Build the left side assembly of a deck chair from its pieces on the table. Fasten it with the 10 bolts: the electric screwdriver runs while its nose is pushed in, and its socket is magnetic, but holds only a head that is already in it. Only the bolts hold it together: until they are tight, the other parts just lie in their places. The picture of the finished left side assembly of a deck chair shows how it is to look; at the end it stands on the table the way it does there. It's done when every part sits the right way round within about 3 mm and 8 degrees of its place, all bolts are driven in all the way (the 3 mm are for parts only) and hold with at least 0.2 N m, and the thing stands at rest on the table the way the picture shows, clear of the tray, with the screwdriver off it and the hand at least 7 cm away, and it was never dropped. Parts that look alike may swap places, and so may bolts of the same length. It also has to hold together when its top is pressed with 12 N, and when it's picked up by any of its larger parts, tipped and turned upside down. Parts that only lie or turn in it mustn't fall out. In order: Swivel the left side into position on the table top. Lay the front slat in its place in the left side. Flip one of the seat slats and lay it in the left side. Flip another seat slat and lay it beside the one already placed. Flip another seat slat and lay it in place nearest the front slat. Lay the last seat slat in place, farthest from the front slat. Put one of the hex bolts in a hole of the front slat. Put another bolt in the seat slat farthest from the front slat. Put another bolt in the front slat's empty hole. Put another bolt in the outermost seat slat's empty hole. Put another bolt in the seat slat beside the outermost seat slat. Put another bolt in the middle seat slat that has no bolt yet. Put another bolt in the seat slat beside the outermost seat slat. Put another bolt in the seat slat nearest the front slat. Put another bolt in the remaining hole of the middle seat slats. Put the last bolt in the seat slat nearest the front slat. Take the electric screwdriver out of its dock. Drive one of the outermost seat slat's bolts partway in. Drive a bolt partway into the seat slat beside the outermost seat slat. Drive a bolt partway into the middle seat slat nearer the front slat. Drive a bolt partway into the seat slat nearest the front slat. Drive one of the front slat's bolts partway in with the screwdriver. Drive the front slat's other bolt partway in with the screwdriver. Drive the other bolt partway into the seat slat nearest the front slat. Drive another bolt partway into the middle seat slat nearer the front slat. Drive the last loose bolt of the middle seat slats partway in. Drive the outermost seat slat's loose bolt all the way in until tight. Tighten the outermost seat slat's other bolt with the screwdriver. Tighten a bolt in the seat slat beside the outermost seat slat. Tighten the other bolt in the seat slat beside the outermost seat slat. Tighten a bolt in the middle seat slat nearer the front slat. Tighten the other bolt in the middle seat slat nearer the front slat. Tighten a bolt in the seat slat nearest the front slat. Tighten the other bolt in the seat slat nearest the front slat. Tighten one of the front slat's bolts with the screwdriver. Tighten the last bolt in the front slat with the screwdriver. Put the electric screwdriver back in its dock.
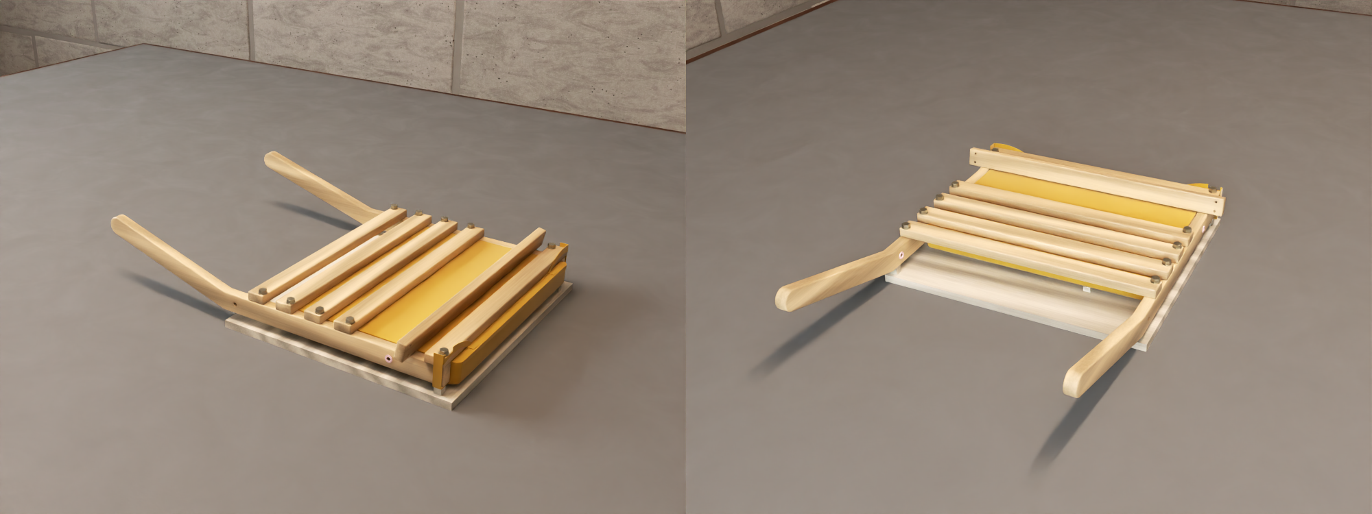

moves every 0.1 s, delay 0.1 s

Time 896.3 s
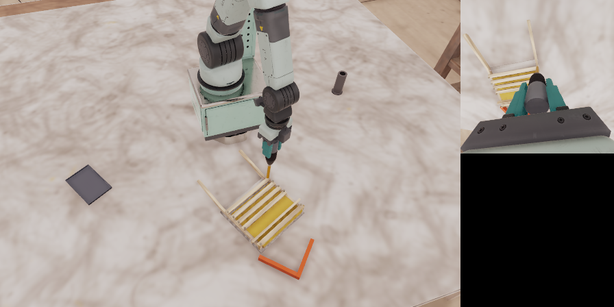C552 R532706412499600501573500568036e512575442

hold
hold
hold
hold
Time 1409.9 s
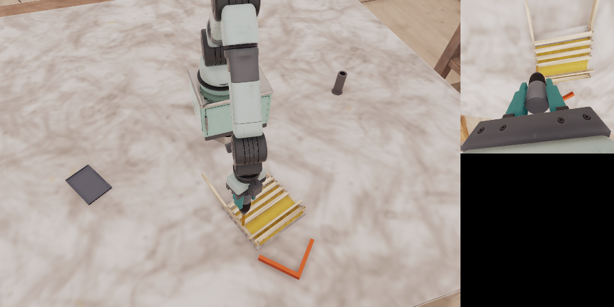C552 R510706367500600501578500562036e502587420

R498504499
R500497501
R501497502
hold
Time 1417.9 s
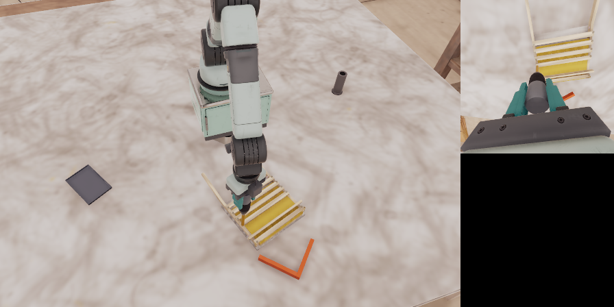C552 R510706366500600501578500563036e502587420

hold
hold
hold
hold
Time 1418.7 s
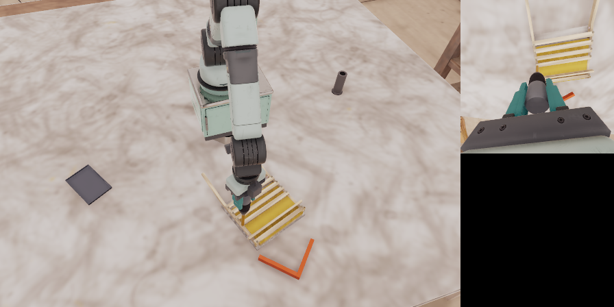C552 R510707366500600502578499562036e501587419

R501496502
R501498501
hold
hold
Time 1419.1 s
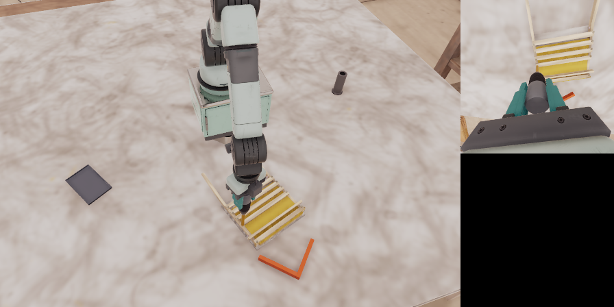C552 R510706367499600501578500562036e502587420

hold
hold
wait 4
R499500499
R498504498
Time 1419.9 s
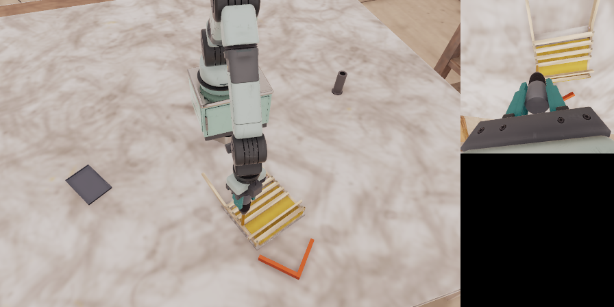C552 R510706366500600501578500563036e502587420

R497507498
R499502500
R501496501
R501497501
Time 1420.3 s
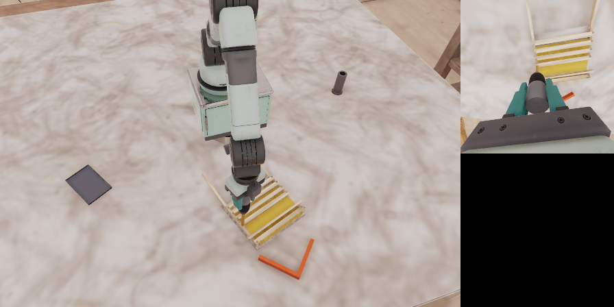C552 R510706366500600501578499563036e502587419

hold
R500498500
hold
hold
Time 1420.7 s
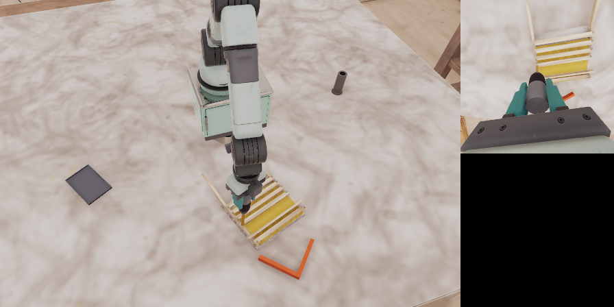C552 R510706367499600501578500562036e502587420

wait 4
R499499499
R498503499
R498508498
R499506499
R501498501
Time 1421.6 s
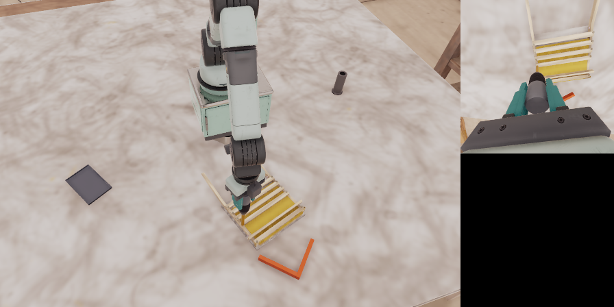C552 R510707366500600502578499563036e501588419

R502497502
hold
hold
R500499500
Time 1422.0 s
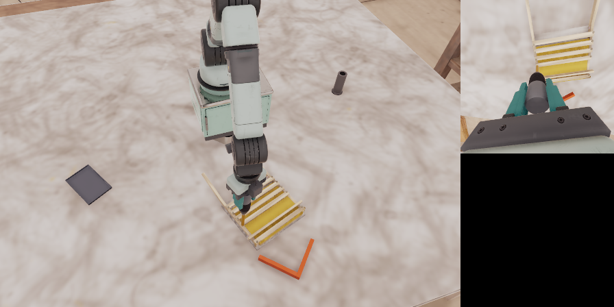C552 R510706367499600501578500562036e502587420

hold
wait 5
R499499499
R498503498
R497507498
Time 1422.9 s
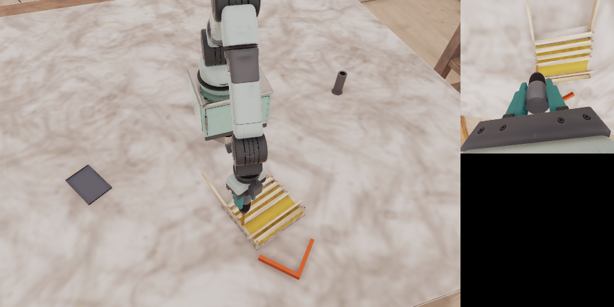C552 R510706366500600501578499563036e501587419

R499504499
R501498501
R502497501
hold
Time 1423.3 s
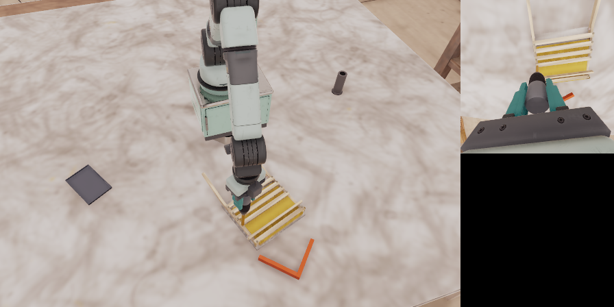C552 R510706366500600502578499563036e502587419

R500499500
hold
hold
hold
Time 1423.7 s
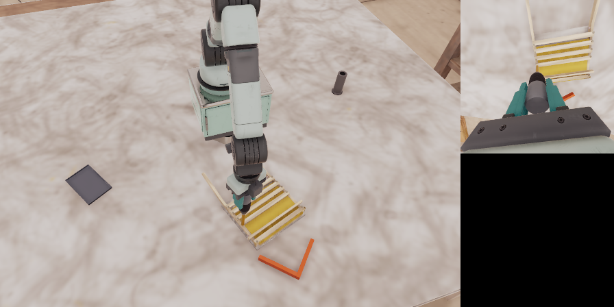C552 R510706367499600501578500562036e502587420

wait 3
R500499499
R499502499
R497507498
R498507499
R500500501
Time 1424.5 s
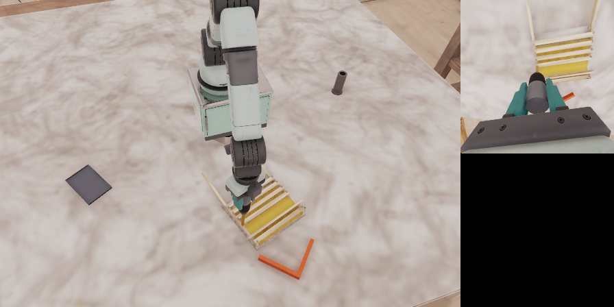C552 R510707366500600502578499563036e501588419

R501496501
R501498501
hold
hold
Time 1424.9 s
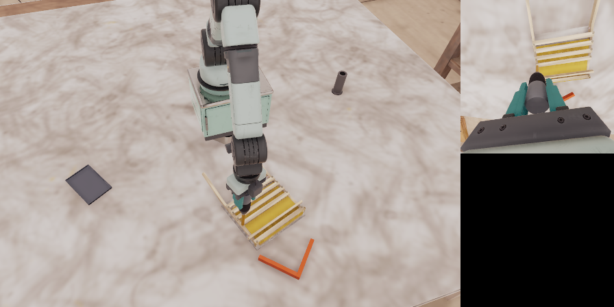C552 R510706367499600501578500562036e502587420

hold
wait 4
R499499500
R499500499
R498504498
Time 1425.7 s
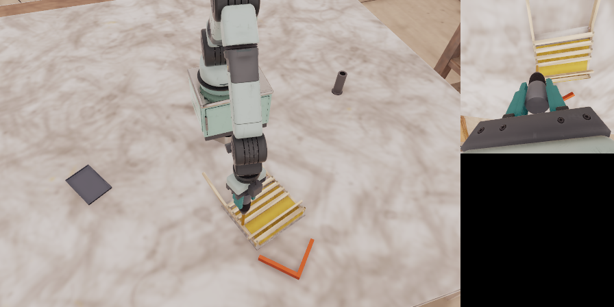C552 R510706367500600501578500563036e502587420

R497508498
R498503499
R500496501
R501497502
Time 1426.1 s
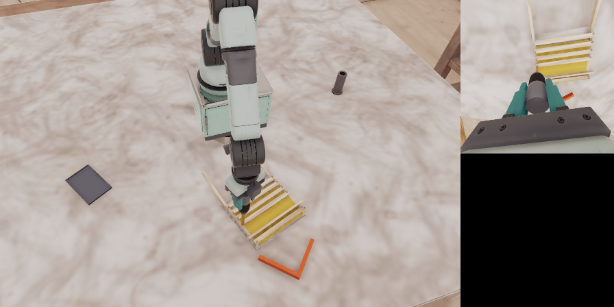C552 R510706366500600502577499563036e501587419

hold
R500499500
hold
hold
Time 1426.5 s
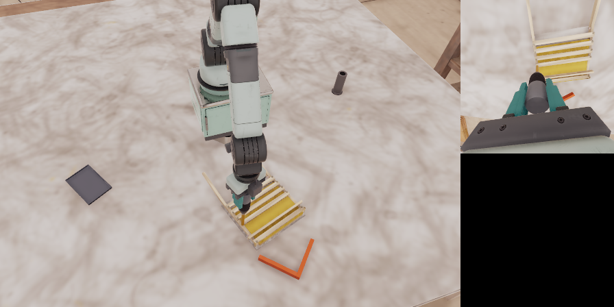C552 R510706367499600501578500562036e502587420

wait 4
R499499500
R498502499
R497506497
R498505498
R500498500
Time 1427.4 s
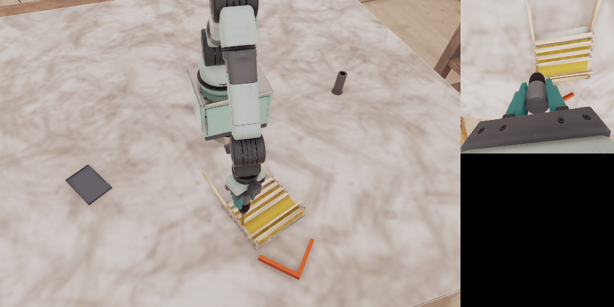C552 R510707366500600502578498563036e501587419

R501496501
R501498501
hold
hold
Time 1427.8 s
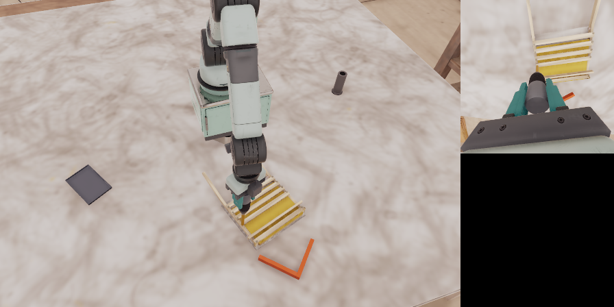C552 R510706367499600501578500562036e502587420

hold
hold
hold
hold
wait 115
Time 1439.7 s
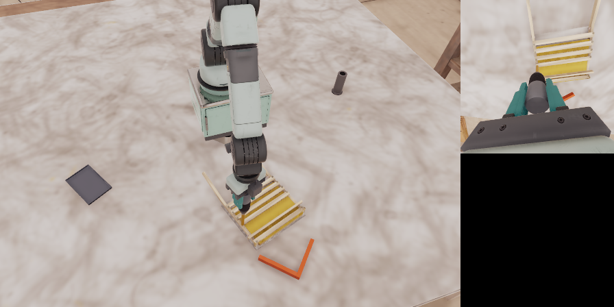C552 R510706367499600501578500562036e502587420

hold
hold
hold
hold
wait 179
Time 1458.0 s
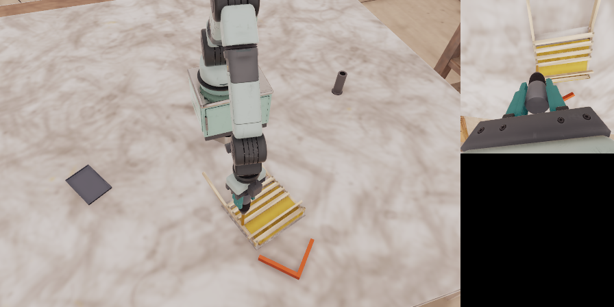C552 R510706367499600501578500562036e502587420

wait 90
R500498499
R501496499
R502496497502500502500
R505498492506500505500
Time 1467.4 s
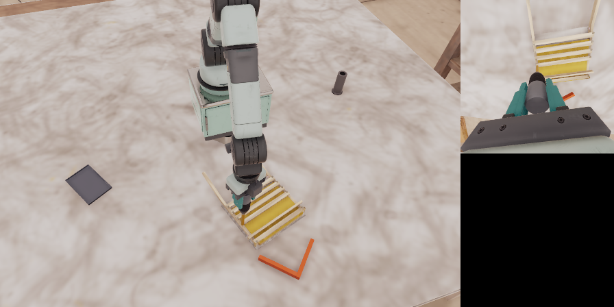C552 R510706366499600502578500562036e502587419

R507500489508500507500
R509500490507500507500
R509501490507500506500
R508501491507500505500
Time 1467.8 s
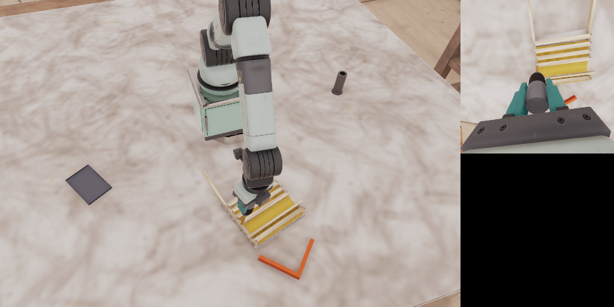C552 R513706363490599512578500562036e508593415

R508501491507500505500
R508501491507500505500
R507502492507500505500
R507503492507500505500
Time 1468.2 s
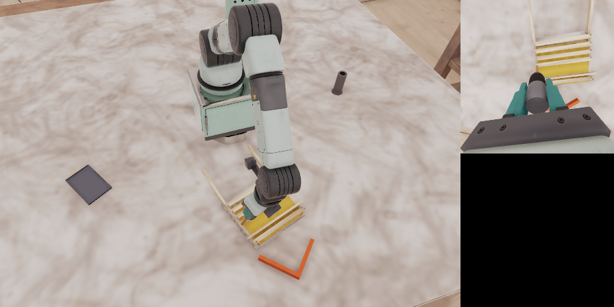C552 R517707358480595524578500562036e514603407

R506503493506501504500
hold
R501497499
R500490499499500498500
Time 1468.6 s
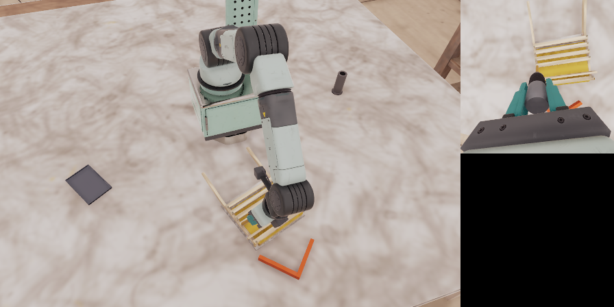C552 R519708356476592530579500562036e516608404

R500485498495500496500
R501483497490500493500
R503487496488500491500
R505491493487500490500
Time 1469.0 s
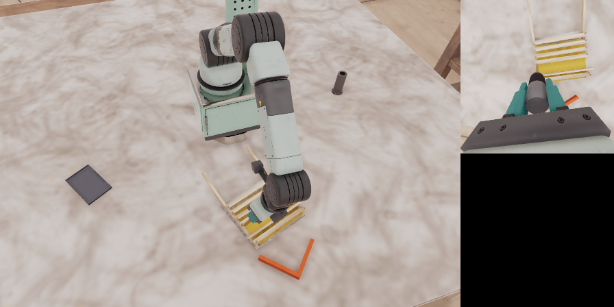C552 R519703355482596523578500562036e514602408

R507496492487500490500
R506499492488500491500
R505500494492500493500
R502499497496500496500
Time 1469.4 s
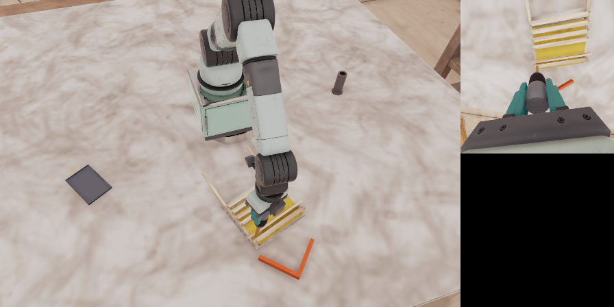C552 R522701352497600503578500562036e508594414

R500499499499500499500
R500499500
hold
hold
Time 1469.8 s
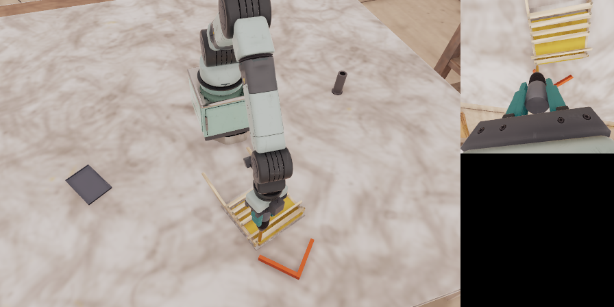C552 R522701351500600500579500562036e507593414

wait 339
R499501501
R496504503
R495506503
R496506502
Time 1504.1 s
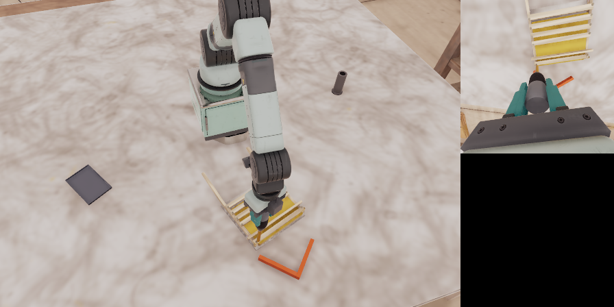C552 R521703352500600500578500562036e507593414

R498505501
R499504500
hold
hold
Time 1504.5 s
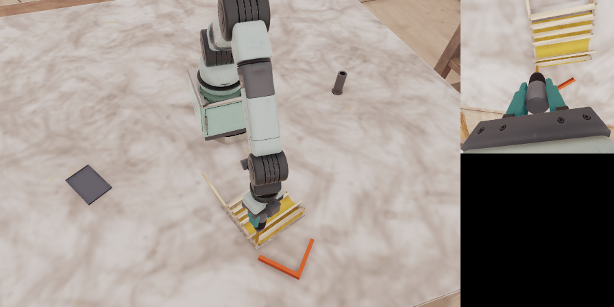C552 R520705352500600500578500562036e507594413

R500502500
R498507499
hold
R500500500
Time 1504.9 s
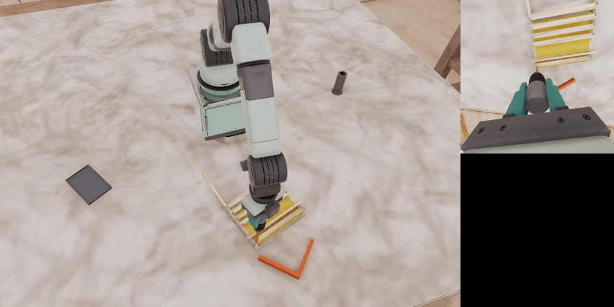C552 R520706352501600500578499562036e506594413

R502497501
R501498501
R501498501
hold
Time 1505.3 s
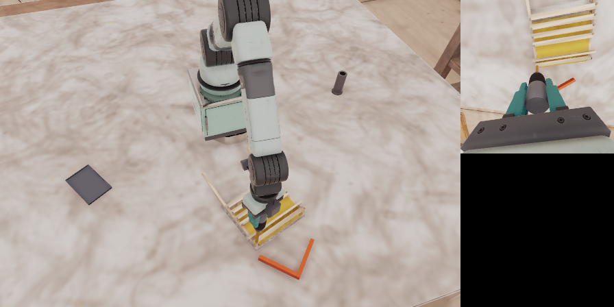C552 R520705352500600500578500562036e507594413

hold
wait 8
R500500500
R499501500
R498505499500500499500
